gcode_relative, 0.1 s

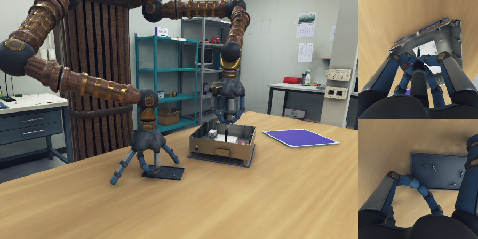R 549 -178 769, 0 0 -100, 99 -12 0, 0, tips 0 -10 163, 138 0 164, 0 10 163, -139 0 163. L 660 168 939, 0 1 -100, -71 -70 -1, 22, tips 0 20 177, 19 -1 177, 1 -22 177, -24 1 179. Base. Camera 1220 -706 1198, -67 70 -25, 72 70 1

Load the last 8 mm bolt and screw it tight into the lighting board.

T1 G91 G1 X0.4 Y0.2 Z2.3
T1 M100 (index) -1.4 0.0 1.1
T1 M100 (middle) 0.0 -0.9 -0.3
T1 M100 (ring) 1.0 0.0 0.7
T2 G91 G1 X0.0 Y0.0 Z0.0 A0.0 B0.0 C0.0 S7.0
